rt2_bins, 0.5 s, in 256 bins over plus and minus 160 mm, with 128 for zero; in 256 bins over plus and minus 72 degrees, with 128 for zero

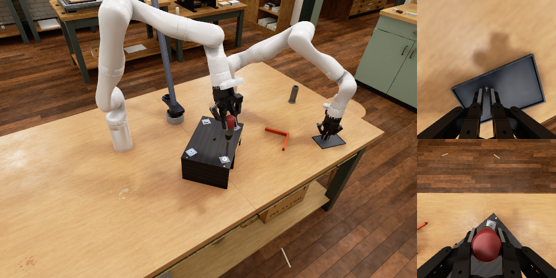R 503 -13 322, 42 0 -91, 1 -100 0, 35. L 573 597 28, 0 0 -100, 64 77 0, 11. Camera 1112 -519 932, -62 42 -66, 54 84 2

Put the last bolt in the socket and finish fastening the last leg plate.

0 128 128 123 128 128 128 178 128 128 127 128 128 127 240
